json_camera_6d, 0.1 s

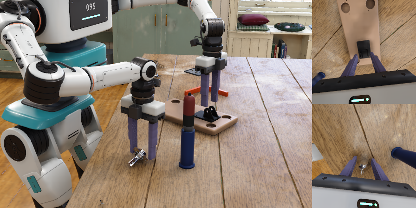R -40 143 1266, -1 93 37, 81 22 -54, 58. L 189 -12 1487, -1 93 36, 65 -27 71, 50. Base. Camera 619, 1 -93 -36
{"right": {"position": [-0.040, 0.143, 1.266], "rotation": [0.585, -0.291, 0.757, 0.811, 0.222, -0.542], "gripper": 0.058}, "left": {"position": [0.189, -0.012, 1.487], "rotation": [-0.759, -0.239, 0.605, 0.651, -0.269, 0.710], "gripper": 0.050}, "base": [0.000, 0.000, 0.000]}

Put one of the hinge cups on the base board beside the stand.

{"right": {"position": [-0.040, 0.143, 1.266], "rotation": [0.585, -0.290, 0.757, 0.811, 0.222, -0.542], "gripper": 0.018}, "left": {"position": [0.189, -0.012, 1.487], "rotation": [-0.759, -0.239, 0.605, 0.650, -0.269, 0.710], "gripper": 0.050}, "base": [0.000, 0.000, 0.000]}
